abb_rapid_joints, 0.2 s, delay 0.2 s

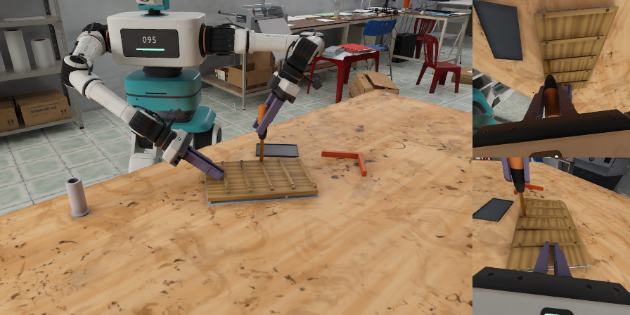R joints 82 -10 -112 56 -33 27 -65, 465 289 40, -4 81 -58, 100 5 0, 12. L joints 105 99 -99 109 -64 82 118, 358 397 148, 16 -47 -87, 95 32 0, 30. Torso joints 282. Base. Camera 1405 475 580, -88 -12 -45, -14 99 0
T_ROB_R: MoveAbsJ [81.7,-10.0,-111.7,55.9,-32.7,27.0,-65.5], vmax, fine, tool0;
T_ROB_R: g_MoveTo 12.0;
T_ROB_L: MoveAbsJ [105.2,99.3,-98.9,108.6,-63.9,82.4,118.2], vmax, fine, tool0;
T_ROB_L: g_MoveTo 30.2;
Set_torso [282.2];
Set_base [0.0,0.0,0.0];

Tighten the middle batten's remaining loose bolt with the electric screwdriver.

T_ROB_R: MoveAbsJ [81.1,-11.2,-112.9,54.1,-33.0,28.0,-65.2], vmax, fine, tool0;
T_ROB_L: MoveAbsJ [104.6,99.0,-99.9,108.2,-64.2,81.4,117.4], vmax, fine, tool0;
T_ROB_L: g_MoveTo 0.0;
Set_torso [280.9];
